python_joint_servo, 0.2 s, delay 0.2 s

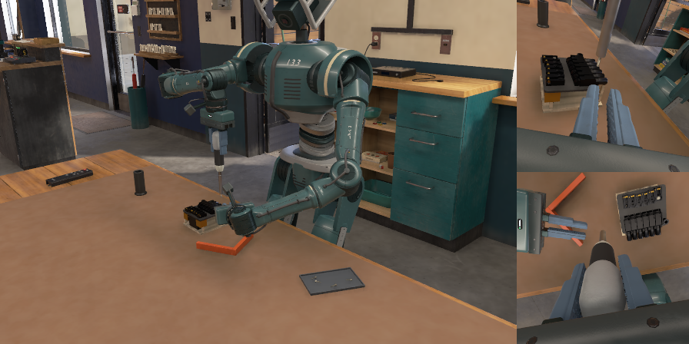R joints 83 15 -80 105 86 -100 87, 380 6 285, 0 0 -100, 2 -100 0, 34. L joints 33 28 -52 67 124 -83 77, 388 52 113, -40 -90 -19, -91 40 2, 11. Torso joints 459. Base. Camera 1211 1233 722, -59 -74 -33, -77 63 -3
right.servo_j([1.457, 0.261, -1.390, 1.824, 1.500, -1.742, 1.523])
right.gripper.move(0.034)
left.servo_j([0.571, 0.491, -0.899, 1.174, 2.173, -1.451, 1.348])
left.gripper.move(0.011)
torso.move(0.459)
base.move(0.000, 0.000, 0.000)

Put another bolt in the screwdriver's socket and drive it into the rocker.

right.servo_j([1.444, 0.375, -1.378, 1.877, 1.497, -1.743, 1.461])
right.gripper.move(0.000)
left.servo_j([0.588, 0.677, -0.929, 1.317, 2.070, -1.412, 1.549])
